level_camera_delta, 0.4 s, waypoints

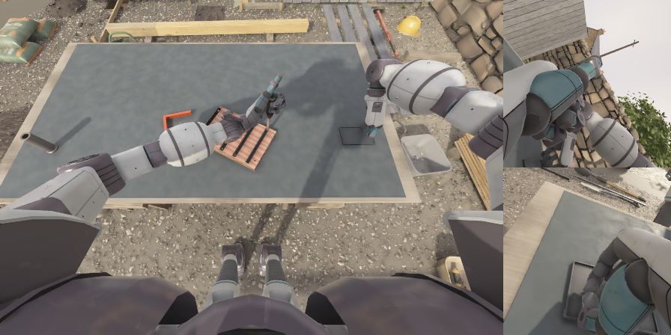R 533 711 473, 18 98 -1, -20 2 -98, 0, tips 24 49 133, 28 65 135, 9 56 78. L 139 502 444, 89 -32 -31, -30 8 -95, 0, tips 84 -118 98, 31 -44 81, 7 -42 72. Base. Head 0 68. Camera 725, 0 93 38, 100 0 0

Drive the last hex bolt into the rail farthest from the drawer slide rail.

R500500500t501503498i500498499m500500500 L500500500500500501500t499500500i501498495m501496498 B500500500
